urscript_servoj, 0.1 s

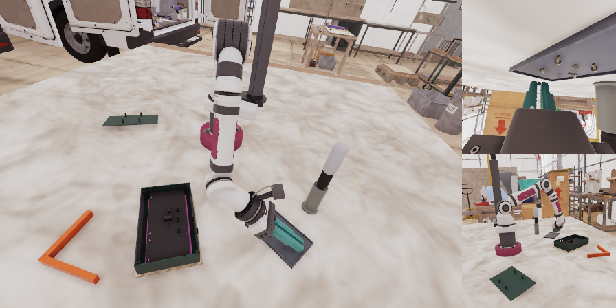R joints -13 60 99 71 64 7, 390 296 790, -1 84 -55, -100 -1 0, 6. Camera 697 155 1258, -78 -12 -62, -23 97 10
servoj([-0.2321, 1.0464, 1.7339, 1.2464, 1.1181, 0.1284])
rq_move(236)

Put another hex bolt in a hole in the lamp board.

servoj([-0.2326, 1.0393, 1.7376, 1.2430, 1.1200, 0.1322])
rq_move(255)
